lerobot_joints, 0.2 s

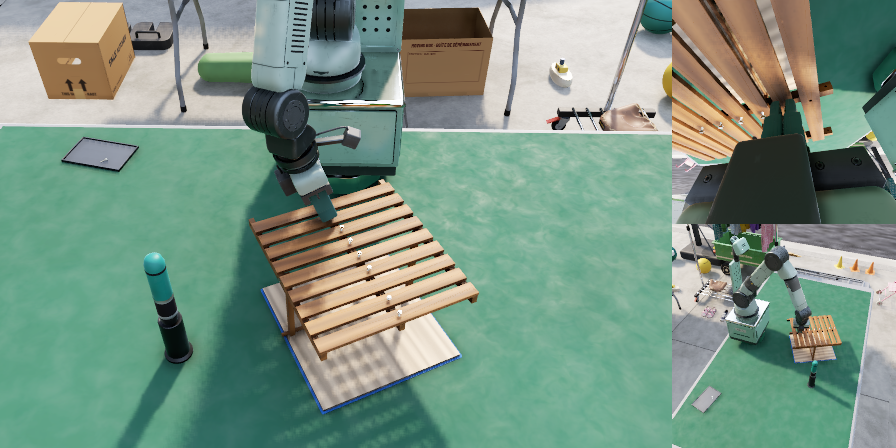R joints 3 30 -6 125 32 39 35, 359 -15 190, -11 31 -94, -95 -33 0, 6. Camera 1165 22 910, -73 -2 -68, -2 100 0
{"j1.pos": 3.2, "j2.pos": 30.1, "j3.pos": -5.7, "j4.pos": 124.6, "j5.pos": 32.3, "j6.pos": 39.4, "j7.pos": 34.8, "grip.pos": 6}

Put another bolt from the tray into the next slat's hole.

{"j1.pos": 3.3, "j2.pos": 30.3, "j3.pos": -5.5, "j4.pos": 124.9, "j5.pos": 32.5, "j6.pos": 39.0, "j7.pos": 34.5, "grip.pos": 0}
